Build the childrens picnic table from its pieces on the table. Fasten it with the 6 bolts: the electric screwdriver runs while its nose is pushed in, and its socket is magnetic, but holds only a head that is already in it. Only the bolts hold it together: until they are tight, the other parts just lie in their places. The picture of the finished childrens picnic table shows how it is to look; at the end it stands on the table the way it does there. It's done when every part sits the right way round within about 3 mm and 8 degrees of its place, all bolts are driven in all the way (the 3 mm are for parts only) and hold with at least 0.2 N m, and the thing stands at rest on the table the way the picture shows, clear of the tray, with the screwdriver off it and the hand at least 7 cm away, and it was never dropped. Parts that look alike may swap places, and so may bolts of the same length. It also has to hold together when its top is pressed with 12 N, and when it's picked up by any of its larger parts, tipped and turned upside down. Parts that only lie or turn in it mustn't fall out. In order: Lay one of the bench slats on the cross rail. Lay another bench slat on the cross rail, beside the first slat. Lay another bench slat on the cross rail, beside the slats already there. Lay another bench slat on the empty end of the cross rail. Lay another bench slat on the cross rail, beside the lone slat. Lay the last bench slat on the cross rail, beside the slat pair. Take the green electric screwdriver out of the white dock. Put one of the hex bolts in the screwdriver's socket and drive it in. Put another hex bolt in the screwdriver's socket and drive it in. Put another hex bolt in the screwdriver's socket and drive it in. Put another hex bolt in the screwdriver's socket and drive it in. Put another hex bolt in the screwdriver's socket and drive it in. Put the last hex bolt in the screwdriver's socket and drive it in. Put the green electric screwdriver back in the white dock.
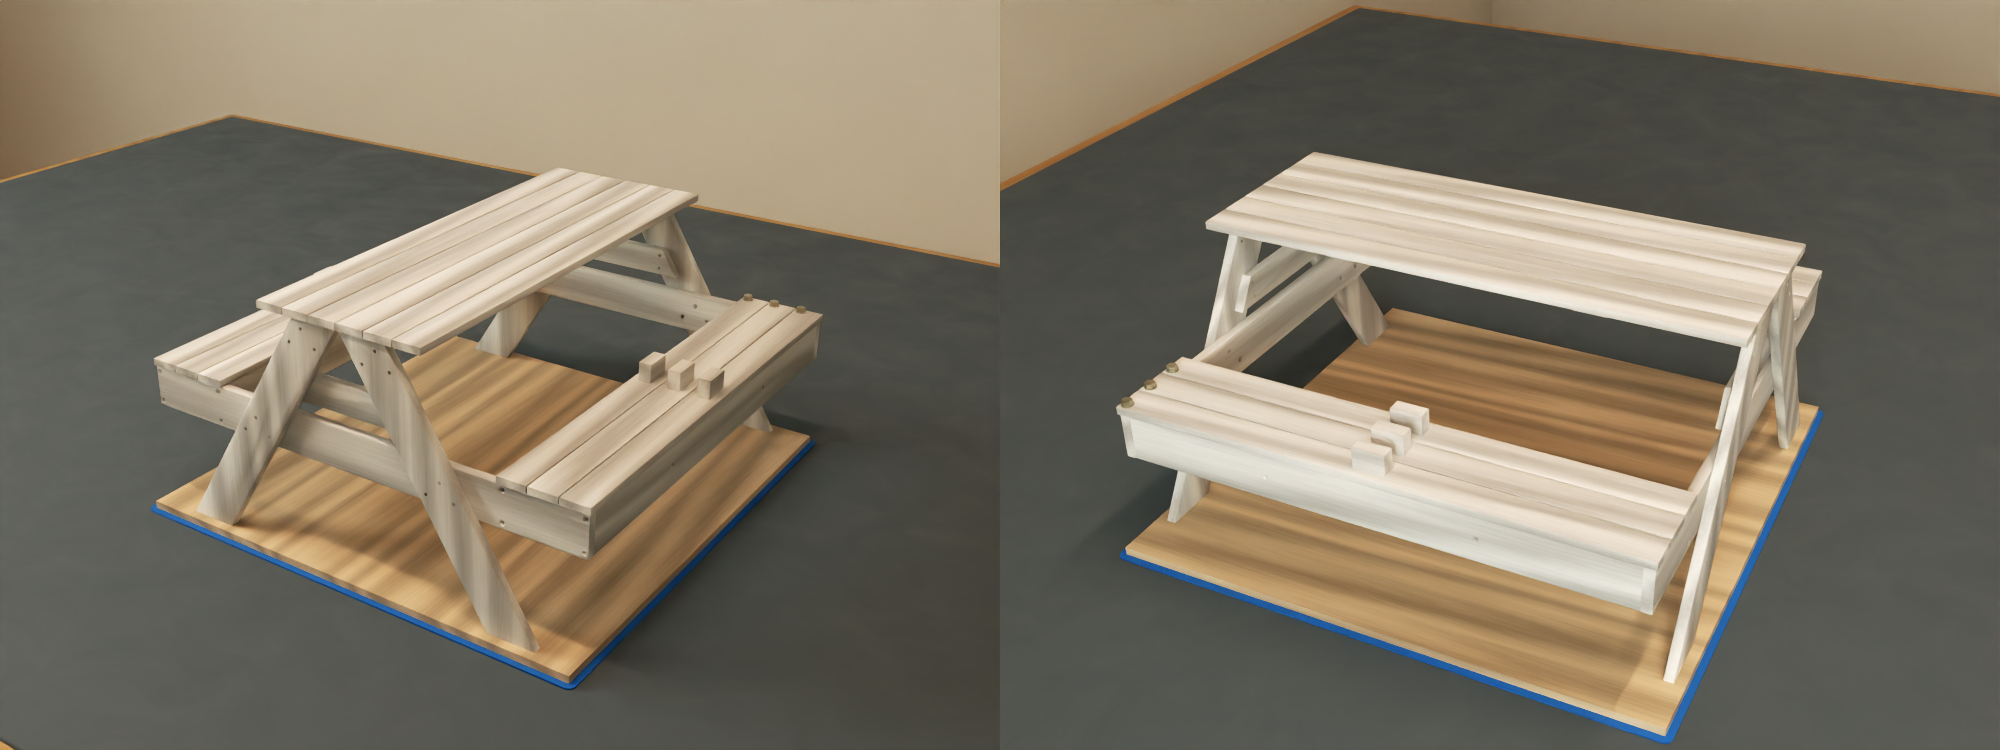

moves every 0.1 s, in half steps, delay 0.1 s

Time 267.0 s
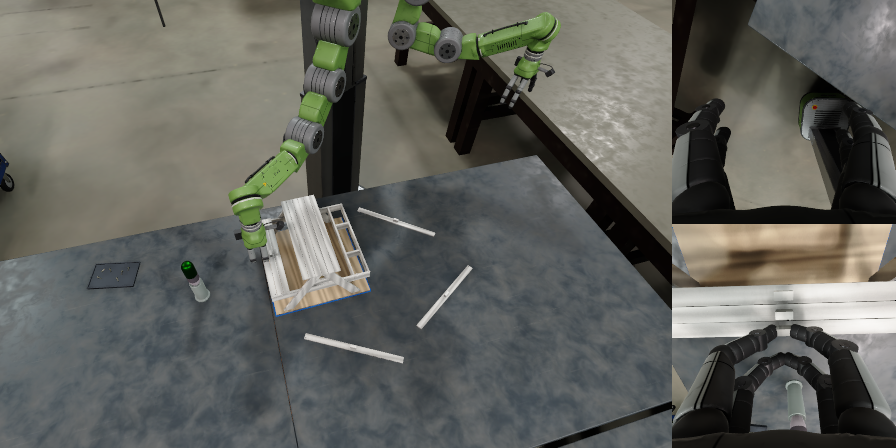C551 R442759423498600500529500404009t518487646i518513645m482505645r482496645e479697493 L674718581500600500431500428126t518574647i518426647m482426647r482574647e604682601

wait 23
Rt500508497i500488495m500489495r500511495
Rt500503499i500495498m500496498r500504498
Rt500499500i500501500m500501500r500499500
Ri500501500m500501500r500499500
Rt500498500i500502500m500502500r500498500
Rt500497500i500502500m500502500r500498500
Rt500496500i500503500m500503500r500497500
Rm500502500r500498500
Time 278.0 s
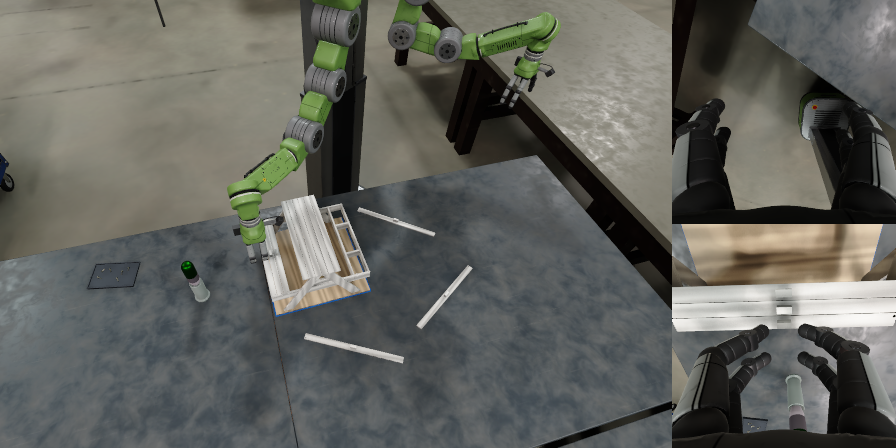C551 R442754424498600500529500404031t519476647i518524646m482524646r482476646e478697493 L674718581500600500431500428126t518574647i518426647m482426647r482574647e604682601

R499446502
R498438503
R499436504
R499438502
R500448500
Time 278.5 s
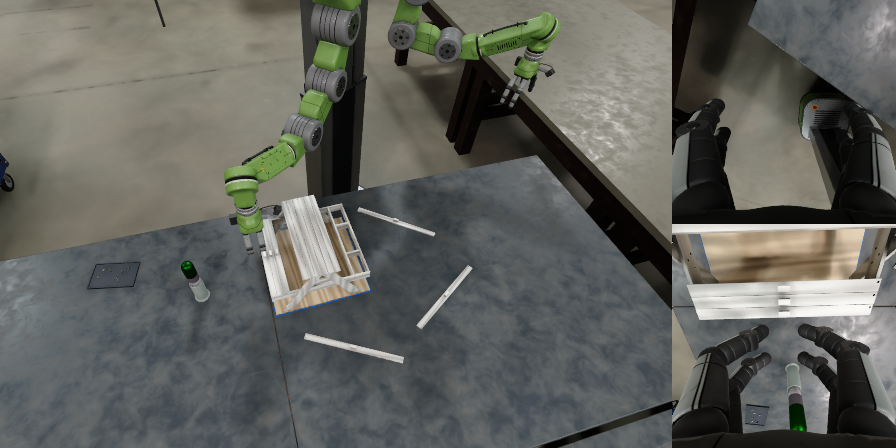C551 R442741424498600499529500404031t519476647i518524646m482524646r482476646e478693492 L674718581500600500431500428126t518574647i518426647m482426647r482574647e604682601

R502464501
R500482503
R500494503
hold
hold
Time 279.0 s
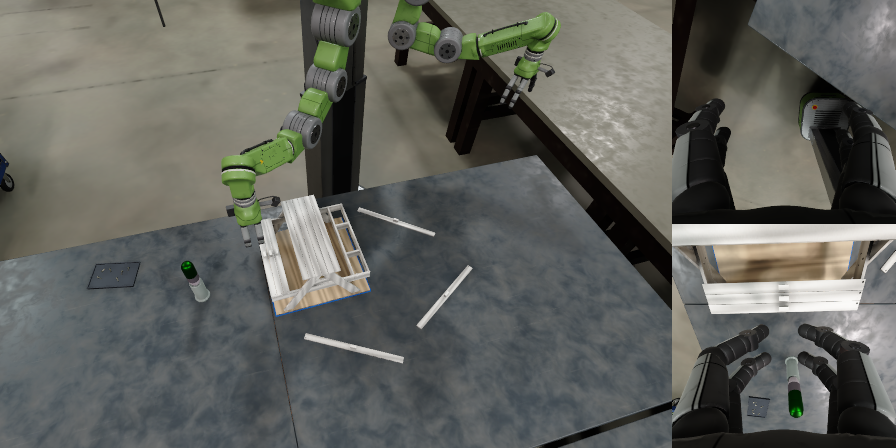C551 R442733423498600500529500404031t519476647i518524646m482524646r482476646e477690490 L674718581500600500431500428126t518574647i518426647m482426647r482574647e604682601

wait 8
B503499494
B508496483
B515491467
B522487453
B528484441
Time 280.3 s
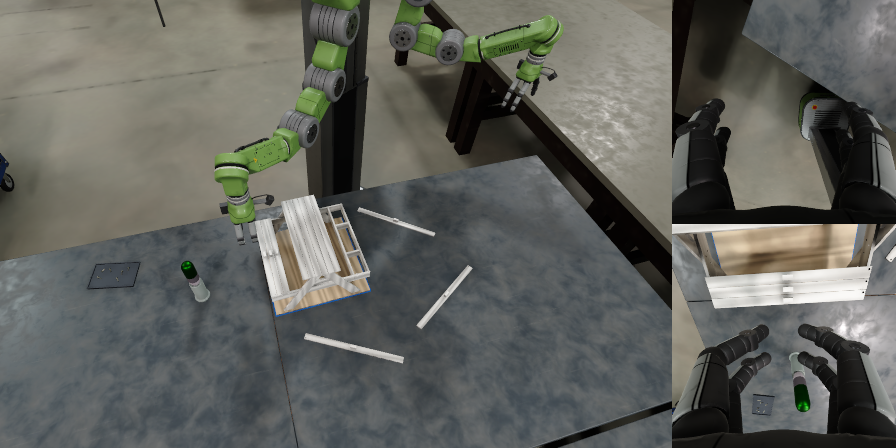C551 R436732425498600499524500403031t519476647i518524646m482524646r482476646e474690489 L675718572500600500428500431126t518574647i518426647m482426647r482574647e605682594

B532482432
B534480425
B535479422
B535479423
B534479426
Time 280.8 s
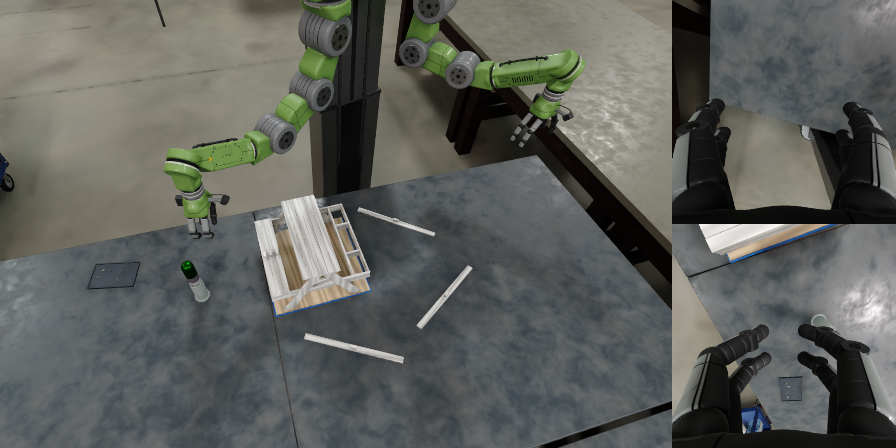C551 R403733431498600501500501400031t519476647i518524646m482524646r482476646e455690486 L670719516500600500413500450126t518574647i518426647m482426647r482574647e608682556

B531481432
B526484442
B521488454
B514492469
B507496484
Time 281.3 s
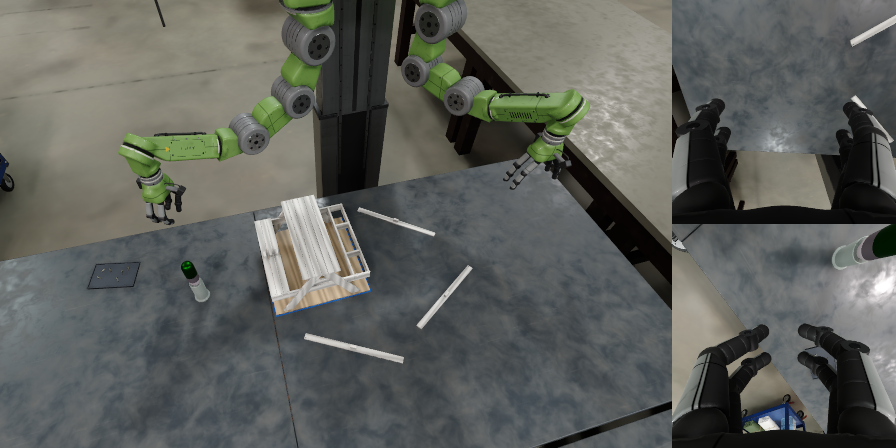C551 R374734445498600501478501402031t519476647i518524646m482524646r482476646e438690487 L653719468500600501404500471126t518574647i518426647m482426647r482574647e602682521

B506498495
B514497500
B527495501
B538492501
B547490501
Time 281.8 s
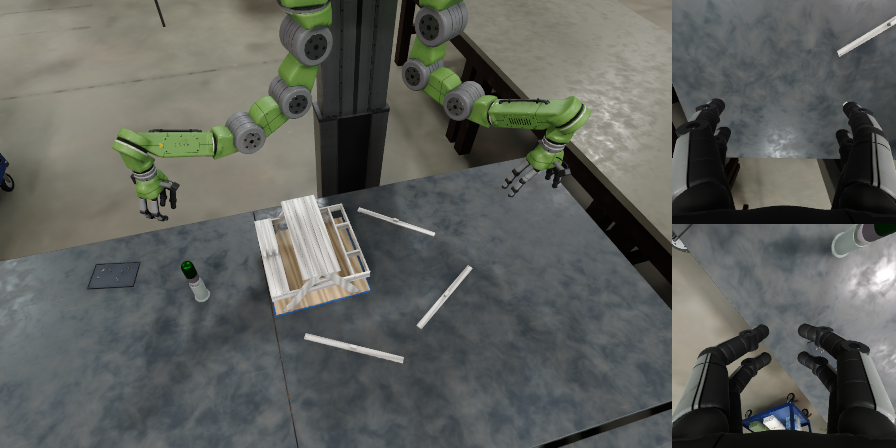C551 R371732445498600500475499403031t519476647i518524646m482524646r482476646e436690482 L651718460500600499404500474126t518574647i518426647m482426647r482574647e601682511

B552489501
B552489500
B547489500
B539491500
B529494501
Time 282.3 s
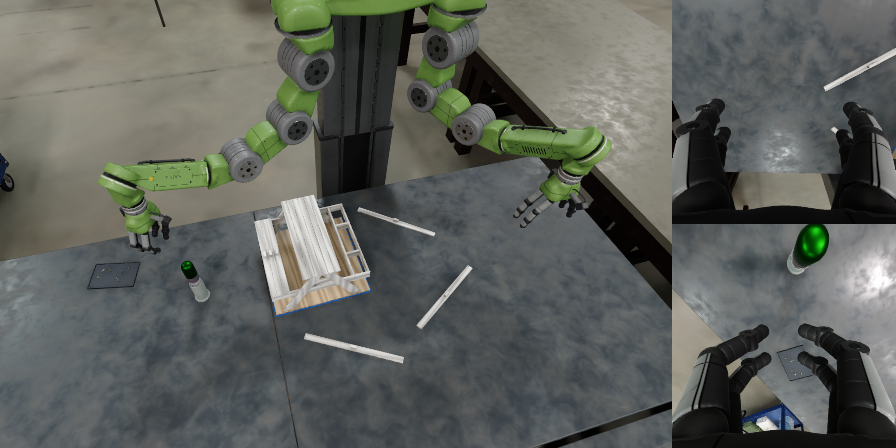C551 R373734415498600502475501403031t519476647i518524646m482524646r482476646e437690456 L652719431500600501404500474126t518574647i518426647m482426647r482574647e603682486

B516497500
hold
hold
hold
hold
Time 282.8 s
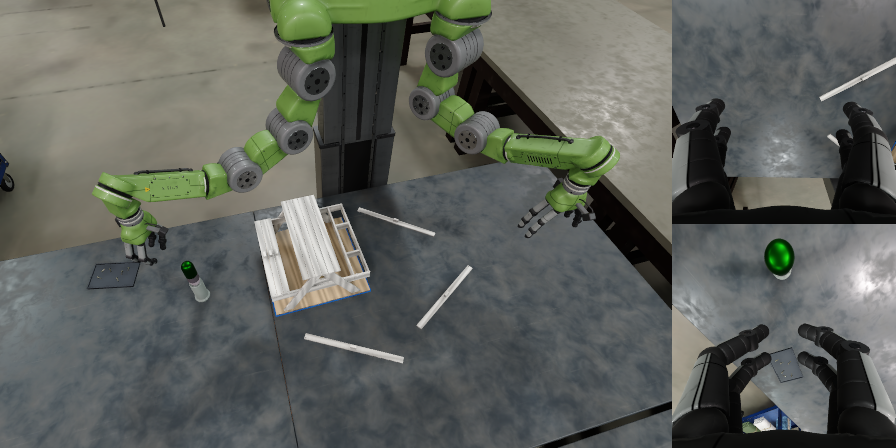C551 R373733409498600501475500403031t519476647i518524646m482524646r482476646e438690448 L653719425500600500404500474126t518574647i518426647m482426647r482574647e603682478

hold
hold
hold
hold
hold
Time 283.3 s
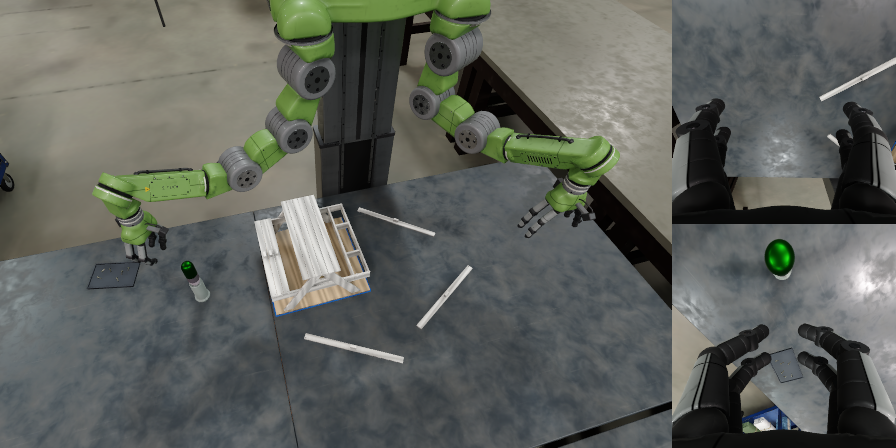C551 R373733408498600501475501403031t519476647i518524646m482524646r482476646e438690448 L653719424500600501404500474126t518574647i518426647m482426647r482574647e603682478

hold
hold
hold
hold
hold
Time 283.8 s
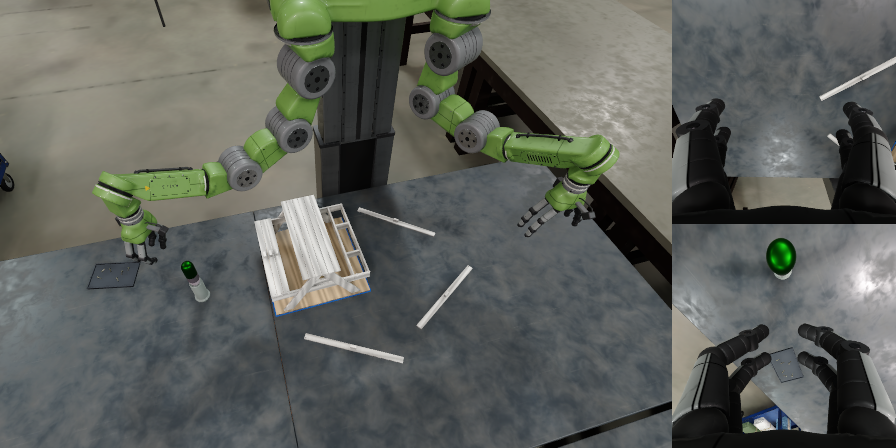C551 R373733409498600501475500403031t519476647i518524646m482524646r482476646e438690448 L653718425500600500404500474126t518574647i518426647m482426647r482574647e603682478

R508496499500498500500
R526494495500492500500
R550494487500486500500
R572496477500482500500
R587496470500478500500
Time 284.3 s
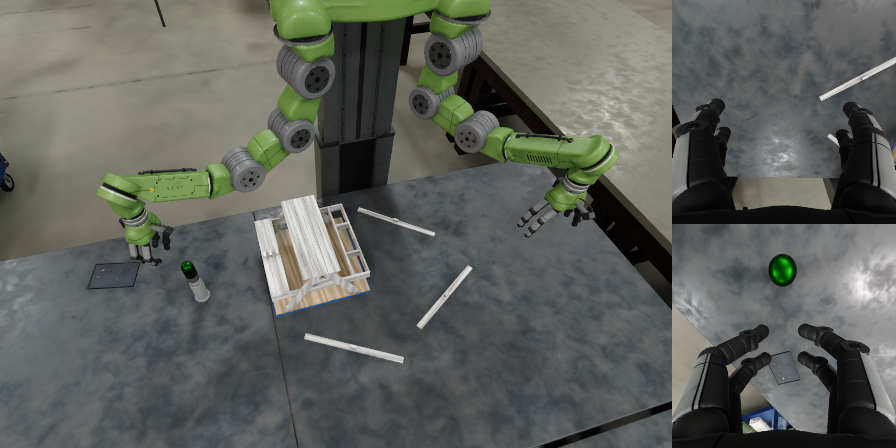C551 R378733407498600501480500402031t519476647i518524646m482524646r482476646e441691448 L653718425500600500404500474126t518574647i518426647m482426647r482574647e603682478

R595496466500474500500
R598496463500474497500e558498503
R600498463500474497500
R599500464500472497500e555494506
R604506465501472498500e554496508 Le501506498
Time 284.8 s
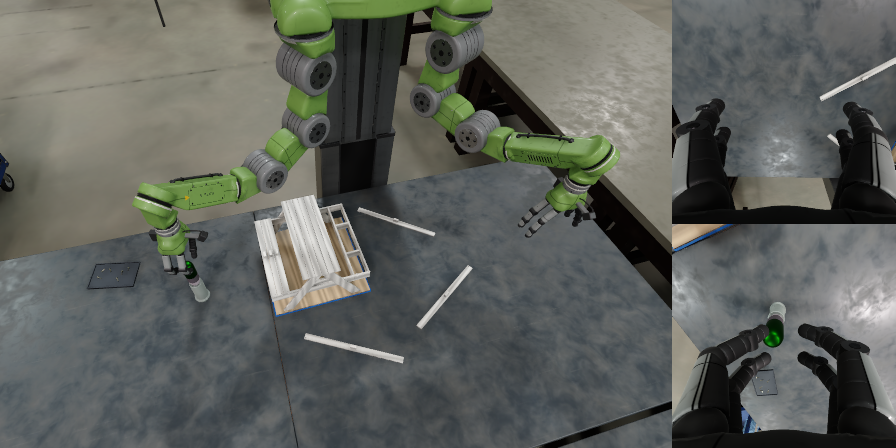C551 R401732398497600500502500400031t519476647i518524646m482524646r482476646e455693449 L653718424500600500404500474126t518574647i518426647m482426647r482574647e603681478

R600500463500474500500
R599500464500474497500
R596498465500474497500
R599496464500472497500e536490502
R602498464498472499500
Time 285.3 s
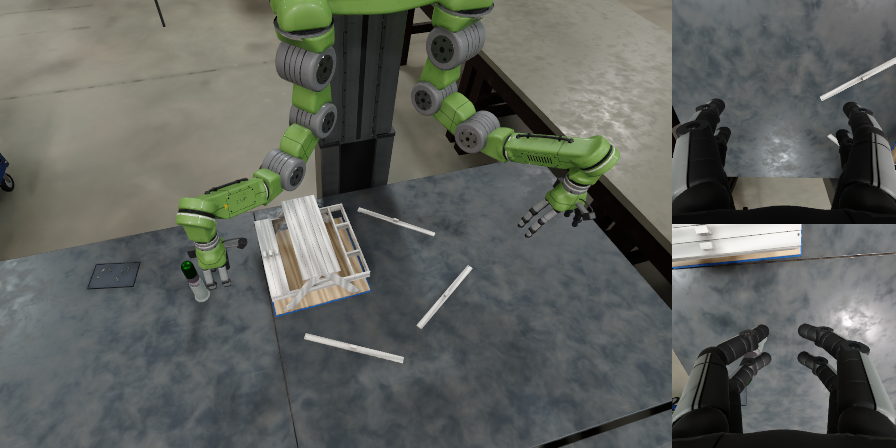C551 R427732388498600500526501403031t519476647i518524646m482524646r482476646e467693451 L653719425500600500404500474126t518574647i518426647m482426647r482574647e603682478

R602500464498474499500
R602506467500474497500
R601500465500474497500
R601498465501474498500
R599496464500472500500
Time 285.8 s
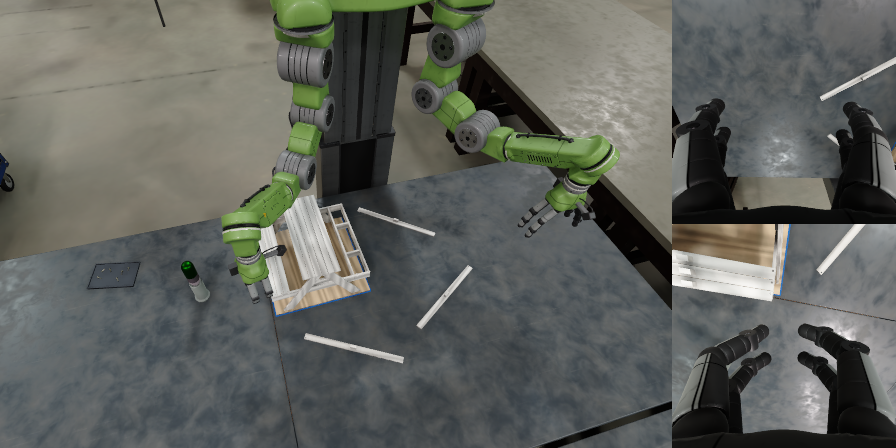C551 R454733379498600500548501412031t519476647i518524646m482524646r482476646e476693450 L653719425500600500404500474126t518574647i518426647m482426647r482574647e603681478

R599498464498472499500
R600498467500474497500
R600498470500474497500
R600498467500474497500
R599500464498472499500
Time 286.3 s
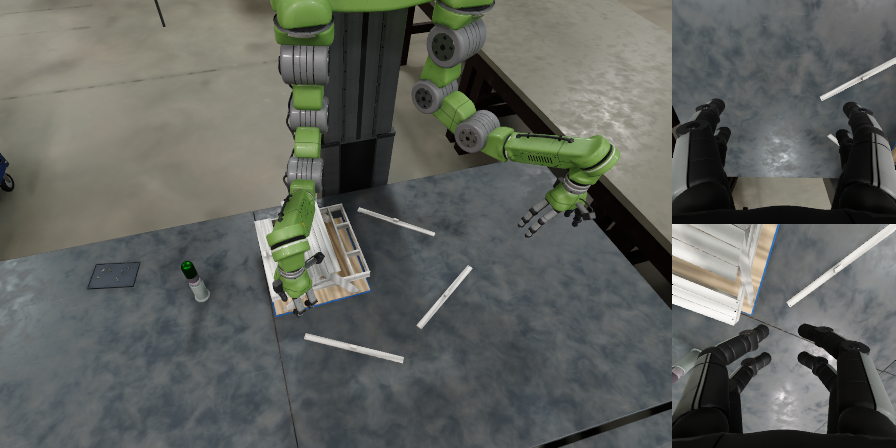C551 R479733370498600500567501426031t519476647i518524646m482524646r482476646e483692444 L653719425500600500404500474126t518574647i518426647m482426647r482574647e603681478

R596500465498472499500
R595508466498474499500
R592520467500474497500
R583542469500474497500
R560566477498472499500
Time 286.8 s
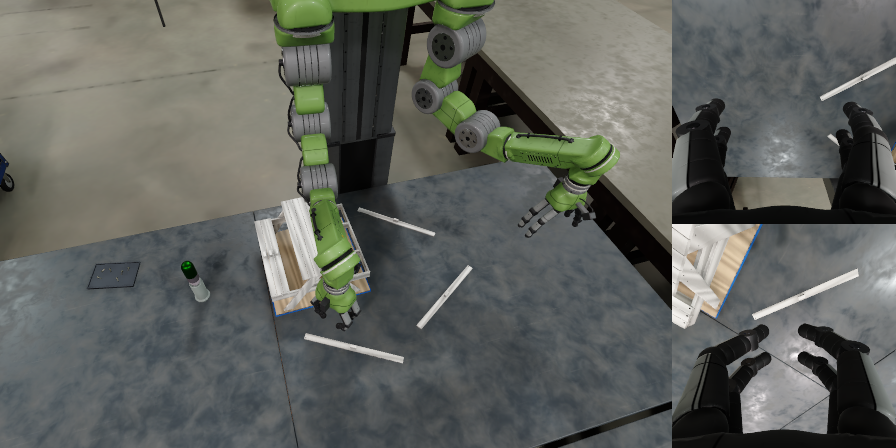C551 R505735360499600500583501444031t519476647i518524646m482524646r482476646e492690434 L653719425500600500404500474126t518574647i518426647m482426647r482574647e603681478

R535586486497472498500e514530491
R516598495497474498500
R503602500498474499500
R496598502498474499500
R495590504497478498500e497524500
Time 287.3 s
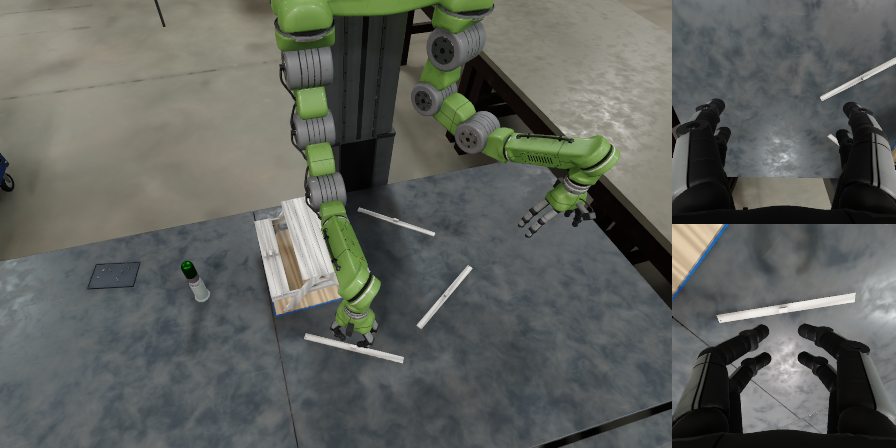C551 R515756356499600500594501465031t519476647i518524646m482524646r482476646e496695431 L653719425500600500404500474126t518574647i518426647m482426647r482574647e603682478

R498574503497486498500
R499552502
R497524500498498499500
R496508502
hold
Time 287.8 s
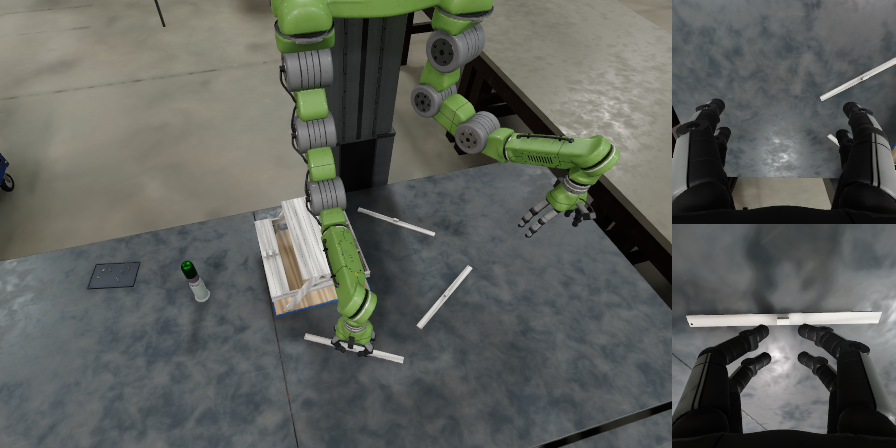C551 R515773356500600500597500476031t519476647i518524646m482524646r482476646e496698431 L653719425500600500404500474126t518574647i518426647m482426647r482574647e603682478

hold
hold
hold
hold
hold
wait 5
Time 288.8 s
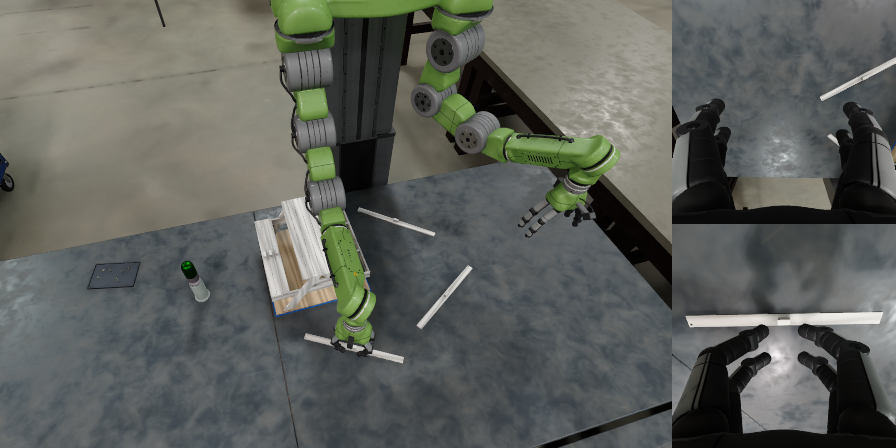C551 R515773357500600499597500476031t519476647i518524646m482524646r482476646e496699431 L653719425500600500404500474126t518574647i518426647m482426647r482574647e603682478

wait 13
R499500502t500501500i500499500m500499500r500501500
R499512502
R498526499
R498534499
R500532497500502500500
R499528502
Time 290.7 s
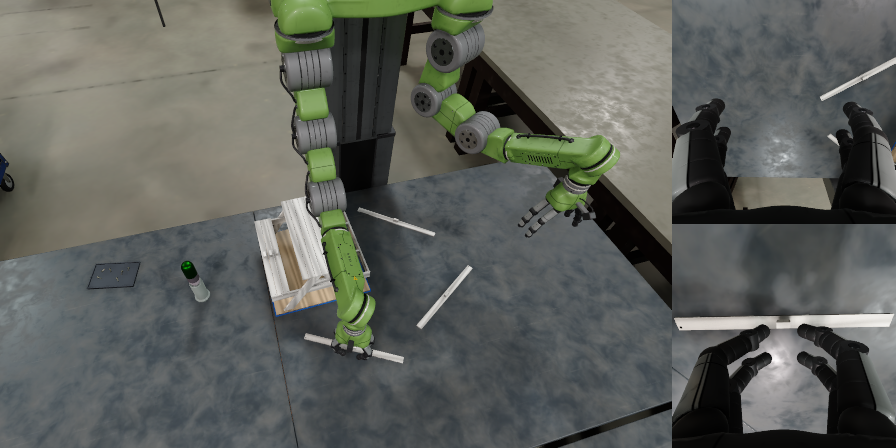C551 R515779356500600500597500476030t519477647i518523646m482523646r482477646e496698430 L653719425500600500404500474126t518574647i518426647m482426647r482574647e603682478

R499520502
R498514503
R498512503
R498508503
hold
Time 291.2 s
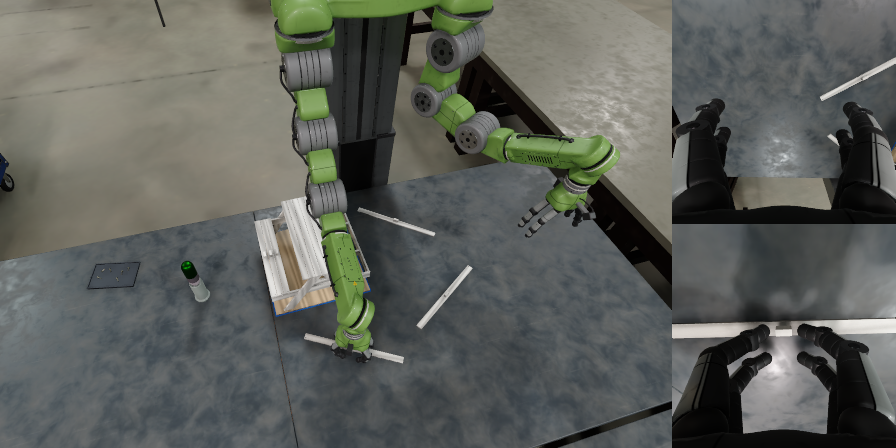C551 R515784356500600500597500475030t519477647i518523646m482523646r482477646e497697428 L653719425500600500404500474126t518574647i518426647m482426647r482574647e603682478

R499500502499500502500
Rt500502500i500498500m500498500r500502500
Rt500505500i500496500m500496500r500505500
hold
Rt500505500i500496500m500496500r500505500
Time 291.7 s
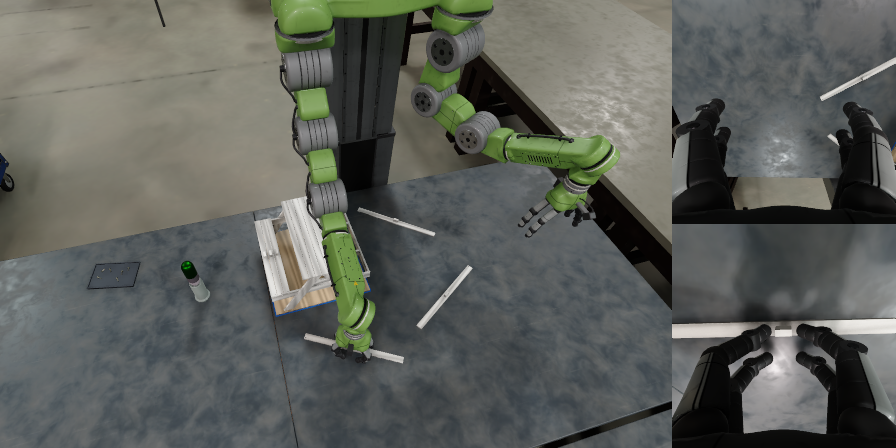C551 R515784356499600499597501475025t519480647i518521646m482521646r482479646e497697428 L653719425500600500404500474126t518574647i518426647m482426647r482574647e603682478

Rt500505500i500496500m500496500r500505500
Rt500505500i500496500m500496500r500505500
Rt500505500i500496500m500496500r500505500
Rt500506500i500496500m500496500r500505500
Rt500500499i500501500m500496500r500505500
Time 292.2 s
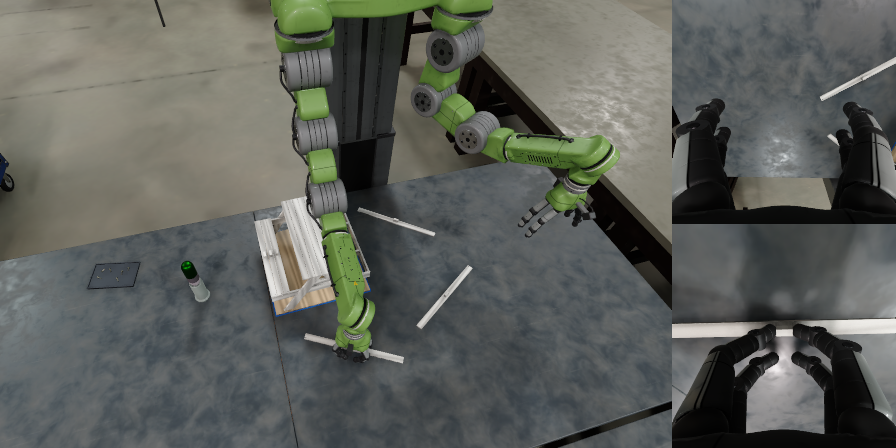C551 R514784356499600499597501475016t519485647i518517647m482516646r482486646e497697428 L653719425500600500404500474126t518574647i518426647m482426647r482574647e603682478

Rt500500499m500496500r500505500
Rm500496500r500505500
Rm500496500r500505500
Rm500496500r500505500
Rm500496500
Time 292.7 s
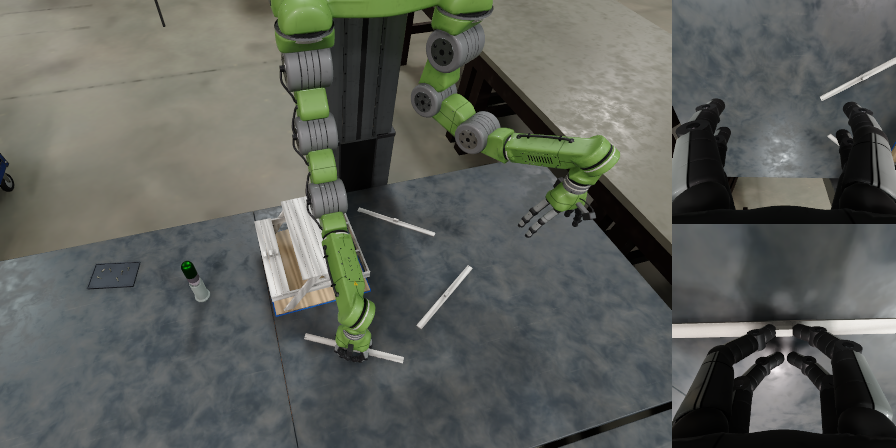C551 R515784356499600499597501475016t519485647i518517646m482510646r482493647e497697428 L653719425500600500404500474126t518574647i518426647m482426647r482574647e603682478

Rm500496500
Rm500495500
Rt500504499i500495499m500495498r500506497
Rt500508497i500489496m500489494r500513494
Rt500512495i500484493m500484491r500518490
Ri500485494m500485492r500517491
Ri500485494m500485492r500517491
hold
hold
R499498502
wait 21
R499494502
R499478502
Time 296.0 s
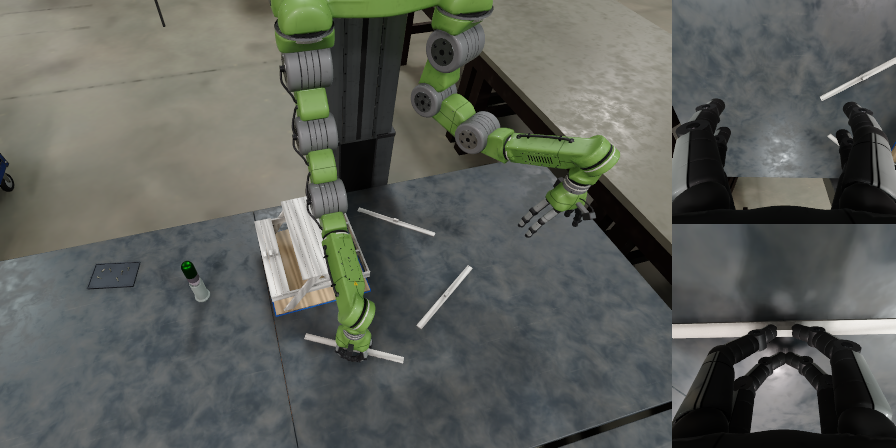C551 R515784356499600499597501475013t519486646i518515646m482507646r482496646e497697428 L653719425500600500404500474126t518574647i518426647m482426647r482574647e603682478

R499458502500496500500
R499436502500484500500
R500420503501472498500
R500406503501464498500
R499400504500458500500
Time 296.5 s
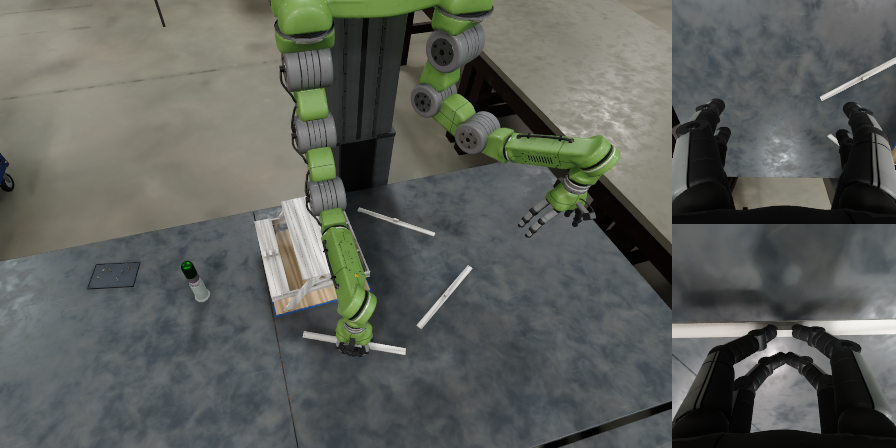C551 R515772356499600499599501485013t519486646i518515645m482507646r482496646e496698431 L653719425500600500404500474126t518574647i518426647m482426647r482574647e603682478

R499398502500456500500
R497398500502456501500
R498396503502458501500
R496396512502458501500
R496406535503456500500
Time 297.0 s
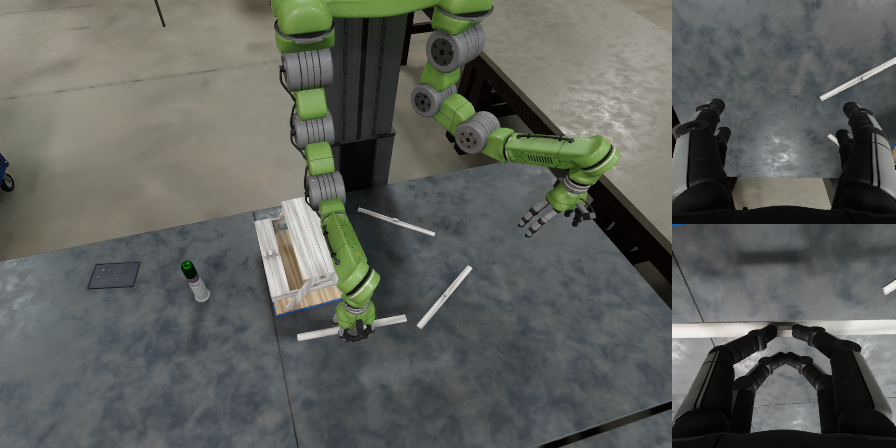C551 R515746356500600498597501522013t519486646i518515645m482507646r482496646e496694432 L653719425500600500404500474126t518574647i518426647m482426647r482574647e603682478

R496422559503456500500
R496448582502456501500
R498470596503458502500e489486574
R501486603503458502500
R501494603503456500500e481486588
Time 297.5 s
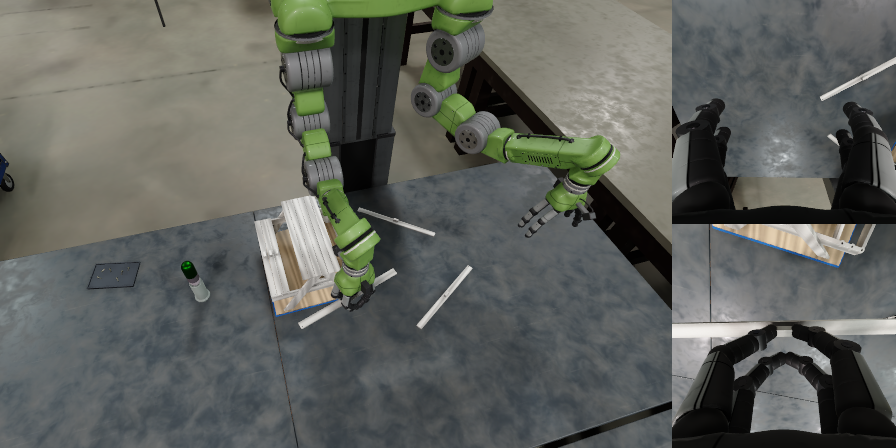C551 R514729372500600498582501557013t519486646i518515645m482507646r482496646e494690444 L653719425500600500404500474126t518574647i518426647m482426647r482574647e603682478

R497504605503456500500 Le502508497
R495502604502456501500e476484592
R497504605503456502500
R501500603503456502500
R499502604503458500500
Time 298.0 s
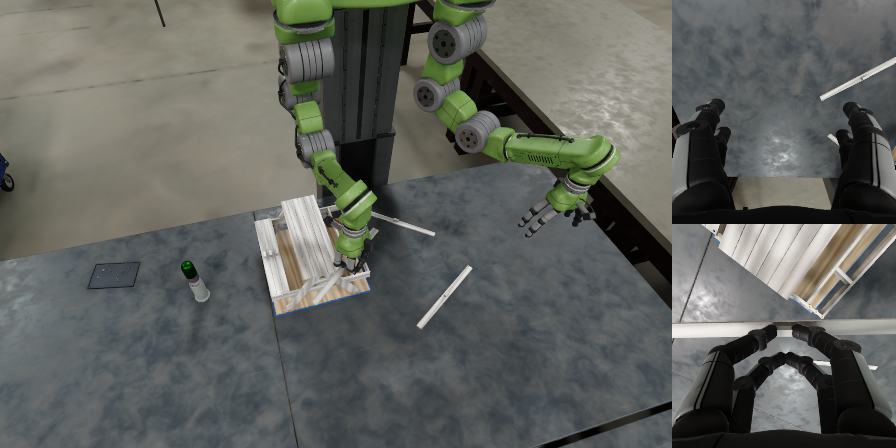C551 R514728398500600498555502583013t519486646i518515645m482507646r482496646e487687468 L653718425500600500404500474126t518574647i518426647m482426647r482574647e603681478

R498502603503458500500
R498502603503456500500e461502576
R499504602502456501500
R498508603502456501500e448508566
R498514603502456501500e442516557
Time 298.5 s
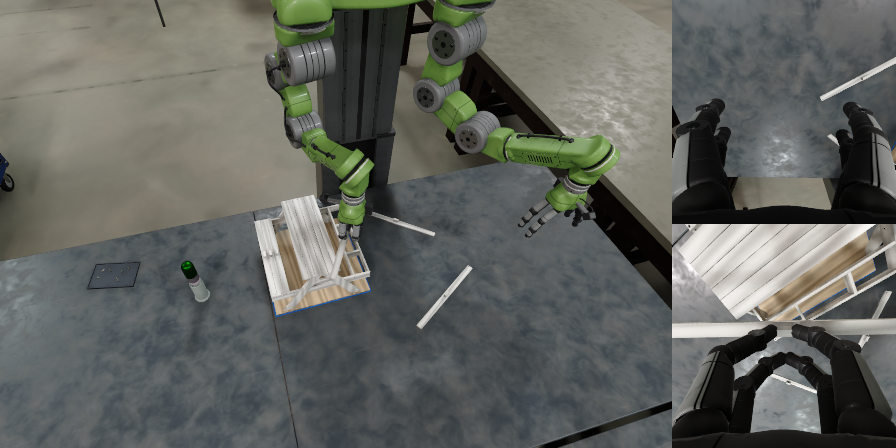C551 R514728423501600498521502598013t519486646i518515645m482507646r482496646e477687489 L653719425500600500404500474126t518574647i518426647m482426647r482574647e603682478

R497538595503458500500e441536546
R495558576503458500500 Le500496500
R494578548504458501500
R497582520503462500500e480536513
R498574506500476500500
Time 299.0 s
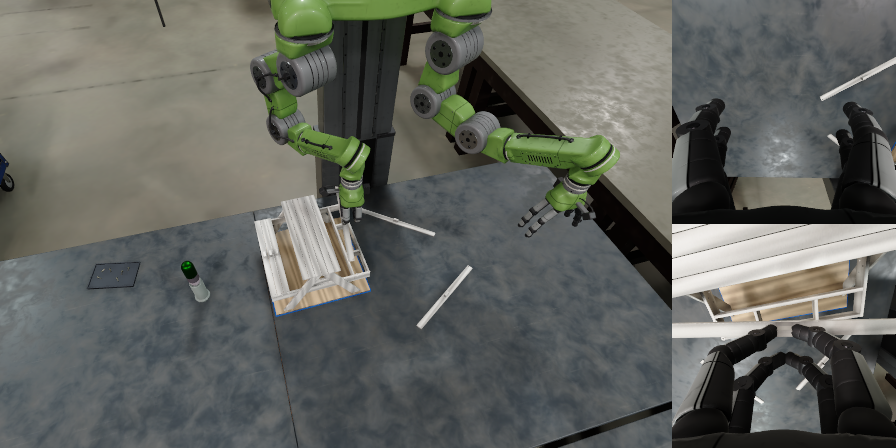C551 R514739444501600499483501599013t519486646i518515645m482507646r482496646e463694500 L653718425500600500404500473126t518574647i518426647m482426647r482574647e603682478

R500556503500488500500
R502530501
hold
hold
Rt500511496
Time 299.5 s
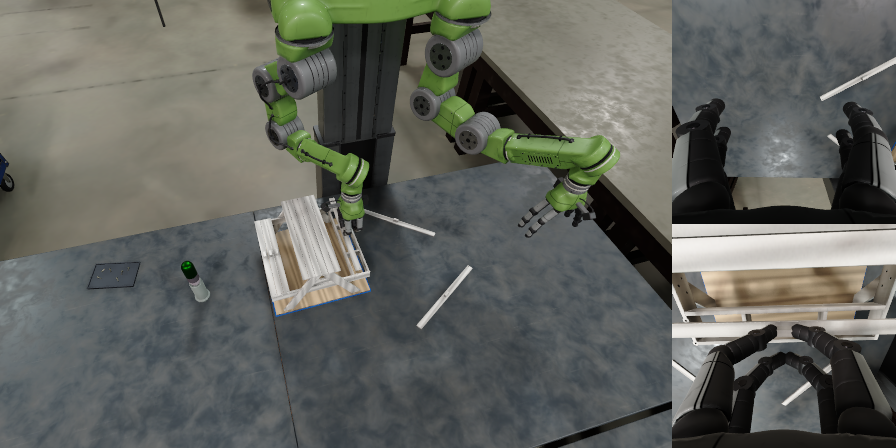C551 R514752444500600500472500596013t519486646i518515645m482507646r482496646e462700501 L653719425500600500404500474126t518574647i518426647m482426647r482574647e603683477

hold
hold
hold
R499500502500498500500
hold
hold
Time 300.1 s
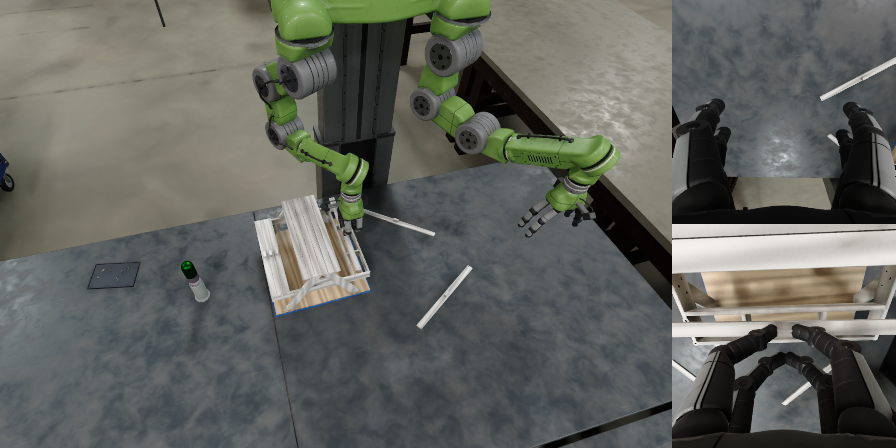C551 R514752444501600500472500596012t519487646i518515646m482507646r482496646e462700501 L653719425500600500404500474126t518574647i518426647m482426647r482574647e603683477

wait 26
Ri500486495
hold
hold
Ri500485494
hold
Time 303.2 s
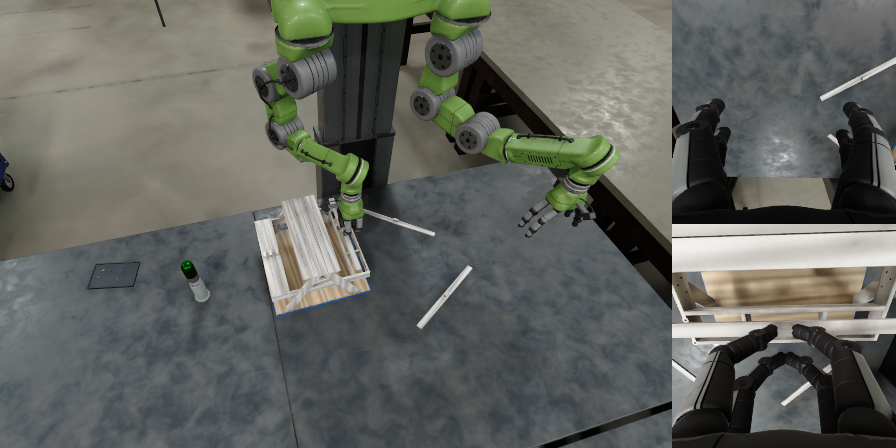C551 R514752445501600500471500596013t519487646i518516646m482507646r482496646e462700501 L653719425500600500404500474126t518574647i518426647m482426647r482574647e603683477

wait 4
R497502500
R494508501498500499500
R493516500
R492518501497500498500e496514509
R492518501
R492518501
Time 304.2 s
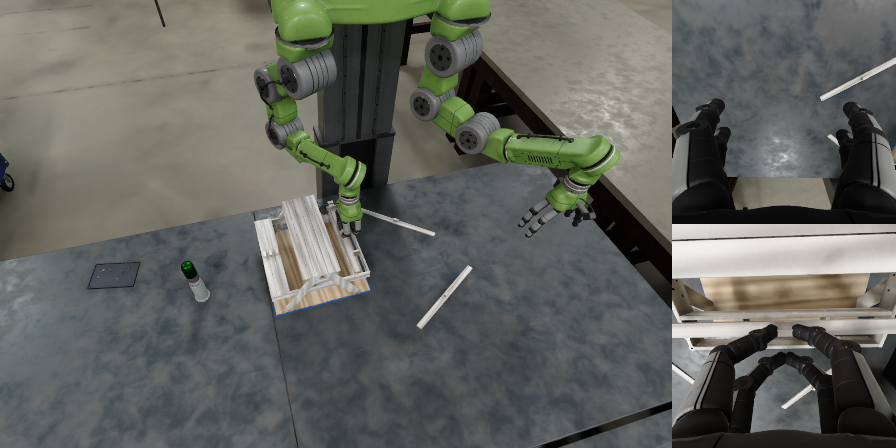C551 R513755444502600498471502596013t519487646i518516646m482507646r482496646e462701502 L653719425500600500404500473126t518574647i518426647m482426647r482574647e603683477

R494516501497500500500
R496516502e495512504
R499512502
R499508502
hold
